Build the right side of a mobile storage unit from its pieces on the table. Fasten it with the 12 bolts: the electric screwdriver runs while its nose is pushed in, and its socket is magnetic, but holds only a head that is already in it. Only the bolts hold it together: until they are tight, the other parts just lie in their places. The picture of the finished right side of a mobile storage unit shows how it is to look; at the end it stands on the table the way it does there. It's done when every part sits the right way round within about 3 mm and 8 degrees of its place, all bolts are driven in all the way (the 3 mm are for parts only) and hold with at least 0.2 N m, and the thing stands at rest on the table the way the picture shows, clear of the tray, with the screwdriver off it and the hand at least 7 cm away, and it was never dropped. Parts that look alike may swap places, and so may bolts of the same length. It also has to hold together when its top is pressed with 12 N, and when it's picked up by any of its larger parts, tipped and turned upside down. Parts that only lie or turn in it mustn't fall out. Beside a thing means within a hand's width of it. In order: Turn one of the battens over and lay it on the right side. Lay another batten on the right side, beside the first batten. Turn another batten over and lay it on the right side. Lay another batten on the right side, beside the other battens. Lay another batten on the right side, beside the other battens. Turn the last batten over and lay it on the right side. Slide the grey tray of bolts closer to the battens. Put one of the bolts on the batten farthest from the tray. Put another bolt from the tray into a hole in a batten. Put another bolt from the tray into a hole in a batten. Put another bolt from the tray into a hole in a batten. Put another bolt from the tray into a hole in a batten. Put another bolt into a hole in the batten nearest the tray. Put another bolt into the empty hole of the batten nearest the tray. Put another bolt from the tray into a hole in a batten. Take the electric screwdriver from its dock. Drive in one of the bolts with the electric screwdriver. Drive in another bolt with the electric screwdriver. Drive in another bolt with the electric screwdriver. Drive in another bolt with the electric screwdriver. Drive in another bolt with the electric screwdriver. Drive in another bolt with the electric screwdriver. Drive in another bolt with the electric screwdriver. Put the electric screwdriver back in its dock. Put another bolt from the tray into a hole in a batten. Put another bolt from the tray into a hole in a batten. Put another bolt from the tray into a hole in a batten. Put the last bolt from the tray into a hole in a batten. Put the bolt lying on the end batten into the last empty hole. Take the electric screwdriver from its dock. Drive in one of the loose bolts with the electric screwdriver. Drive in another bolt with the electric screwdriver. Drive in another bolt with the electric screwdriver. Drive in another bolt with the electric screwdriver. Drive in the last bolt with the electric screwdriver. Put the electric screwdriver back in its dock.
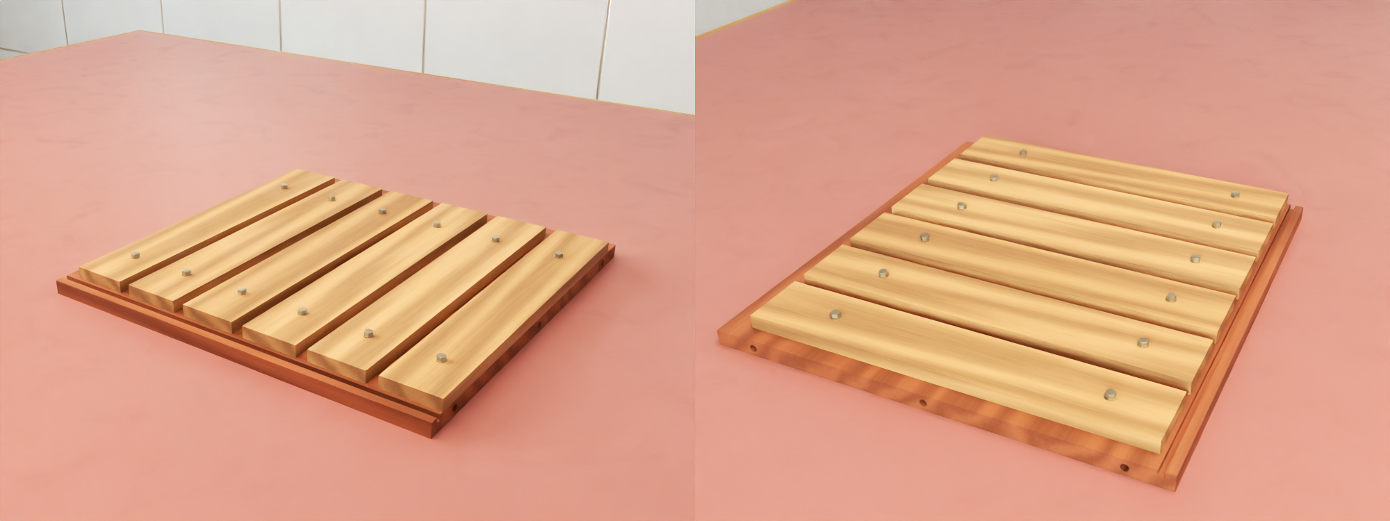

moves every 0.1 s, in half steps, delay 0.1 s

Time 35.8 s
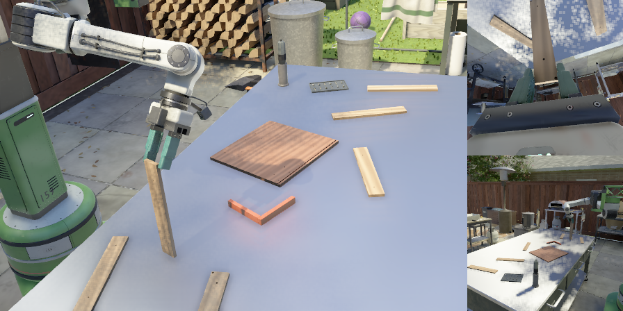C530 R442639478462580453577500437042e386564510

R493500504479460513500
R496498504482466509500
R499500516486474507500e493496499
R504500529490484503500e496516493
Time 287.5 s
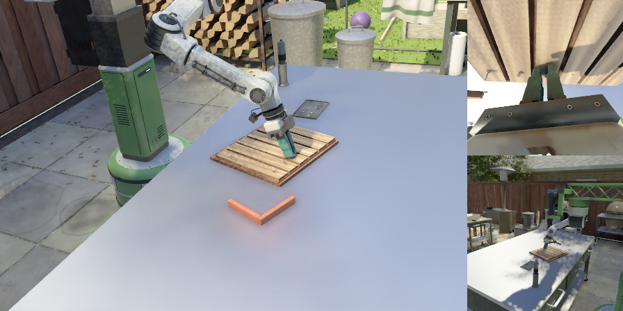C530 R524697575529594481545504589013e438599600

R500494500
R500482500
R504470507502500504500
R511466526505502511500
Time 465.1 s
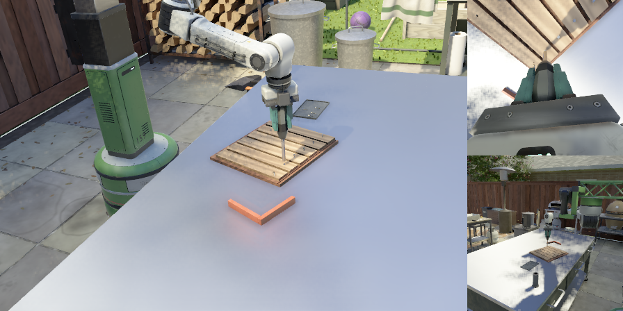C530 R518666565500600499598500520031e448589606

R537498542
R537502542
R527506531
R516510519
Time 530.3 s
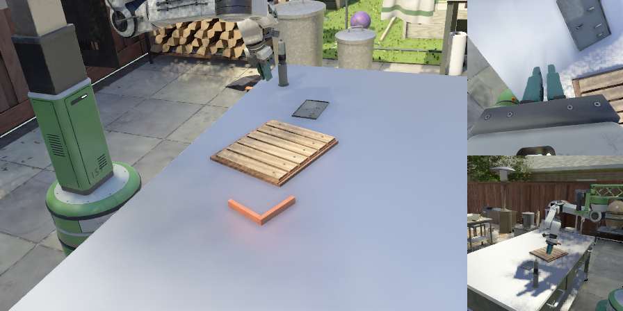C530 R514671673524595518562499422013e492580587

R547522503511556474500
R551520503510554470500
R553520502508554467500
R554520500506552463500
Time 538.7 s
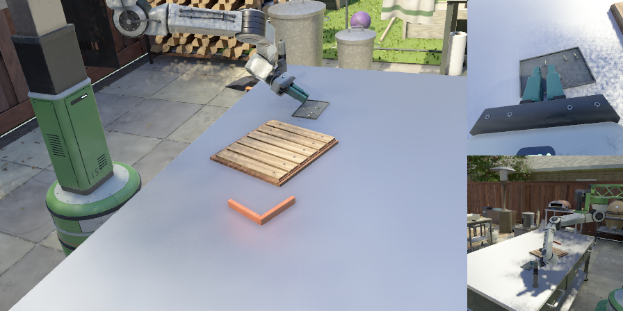C530 R548695672574546452446500416013e502612639

R513502491
R525506483
R534508478500502500500
R537510475
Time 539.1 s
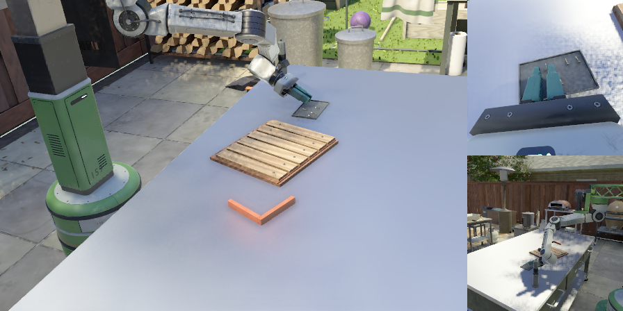C530 R552696670574546451445500416013e502612638

R534512478e501502497
R523514484
R511512495
R504512498500502500500
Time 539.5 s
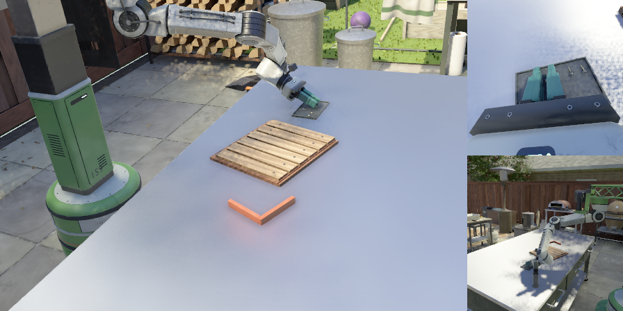C530 R558698666574546451445500417013e502613637

R500506500
hold
R499498498500500500494
hold
hold
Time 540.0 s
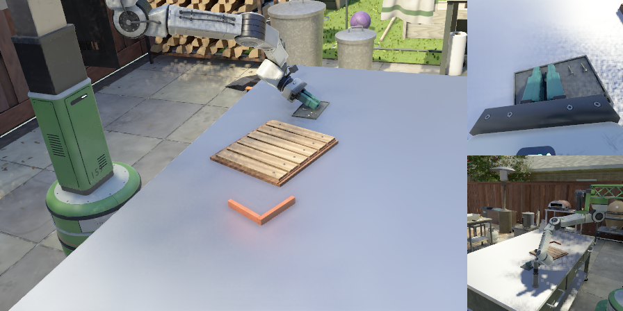C530 R558700666573546450444500417013e502614638

hold
hold
hold
R500500500500500500497
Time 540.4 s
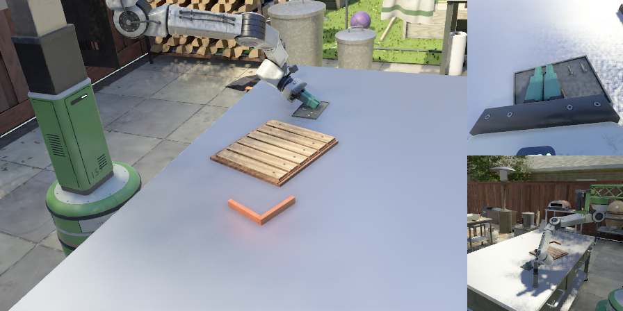C530 R558700666573546450444500417007e502614638

hold
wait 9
R498494501
R498480501
R493462495504500503500
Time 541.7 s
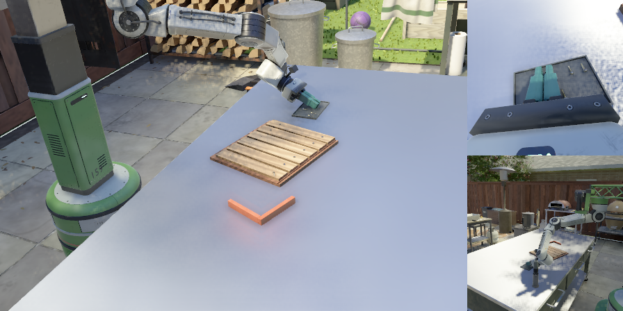C530 R558699666573546450444500417006e502614638

R481448480508500512500
R465448462516500523500
R449462443524500535500
R438478431529500544500
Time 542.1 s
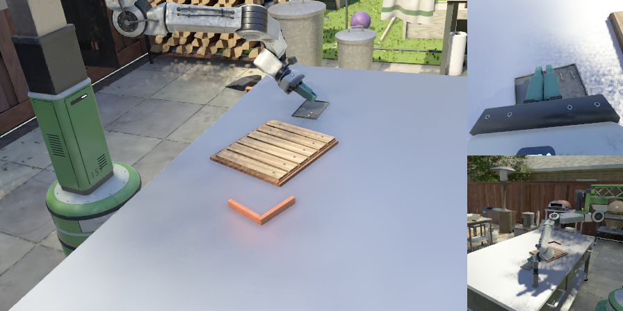C530 R554690662569555453444500417006e503604627

R431492425532500549500
R428500424532500549500
R425506423532502549500e444478363
R425506423532502551500
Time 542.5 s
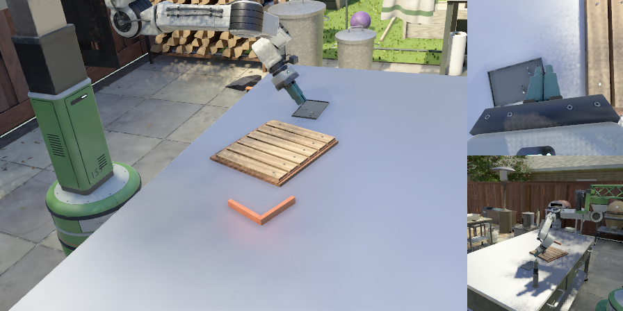C530 R540688647547583468444500417006e498595598

R424506424532500551500
R422508425534500550500
R423504427533500548500
R428504429532500546500
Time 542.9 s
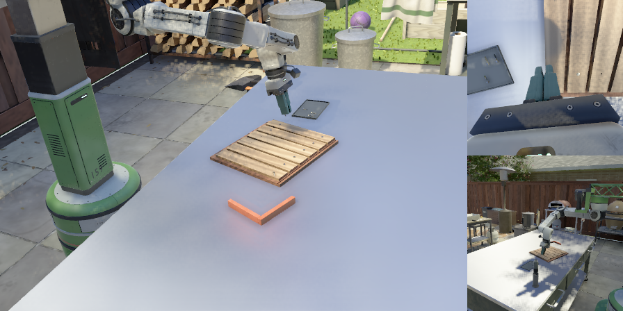C530 R525689631514598489444499417006e482594573

R433504435531500543500
R442504444526500538500
R450506454521500532500
R462510465517500525500
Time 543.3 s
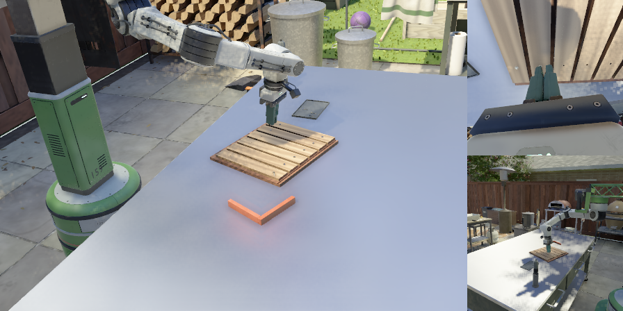C530 R511689618484598510444499417006e467600558

R475518477511500517500
R487520487505500509500
R493520495
R497514499
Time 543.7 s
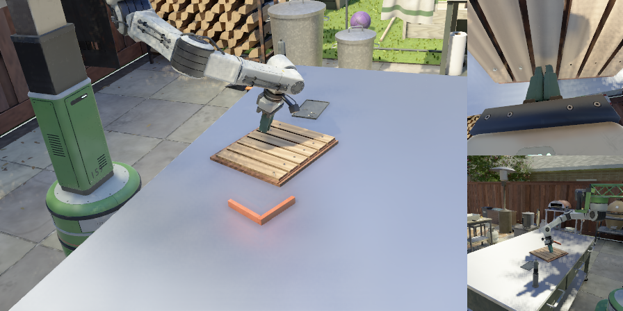C530 R505693612471594518445499417006e462605555

R500508500
hold
hold
hold
hold
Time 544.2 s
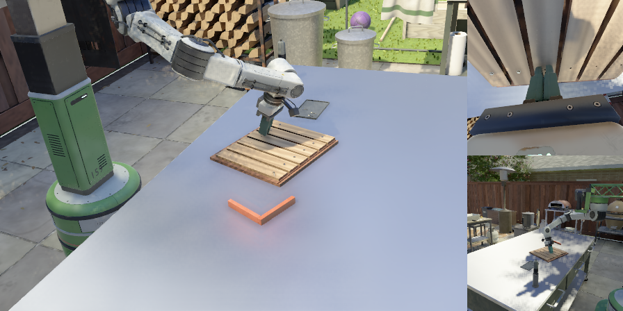C530 R505695612471594518445499417006e462606556

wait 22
R500504500
R499508503501500502500
R499508503
R500506500
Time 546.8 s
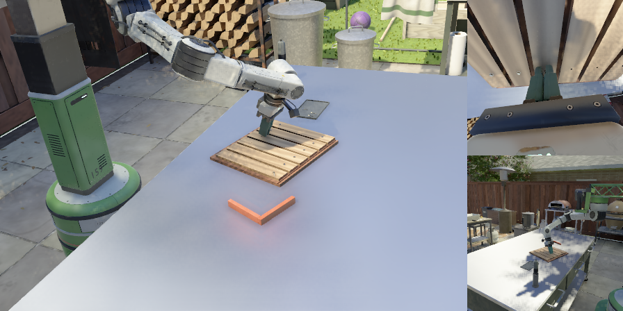C530 R505696612470594519445499417006e462607556

R500504500
R500504500
hold
R500504500
